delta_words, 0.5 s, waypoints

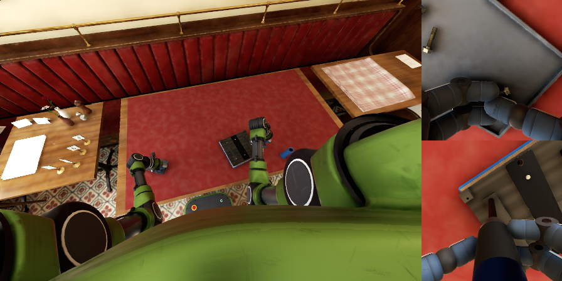R 311 834 393, -1 100 0, -100 -1 3, 18, tips 0 -17 126, 12 21 130, -12 16 129. L -348 976 261, 0 100 0, 97 0 25, 0, tips 0 3 127, 12 -3 129, -12 -1 128. Base. Camera 1738, 0 89 45, 100 0 0

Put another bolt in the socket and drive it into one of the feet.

R left 1 down 11 near 2 tipleft 1 close 14t500516490i500482492m500488494 L right 1 up 25 away 1 tipaway 0t500493495i500507496m500505497 B500499500
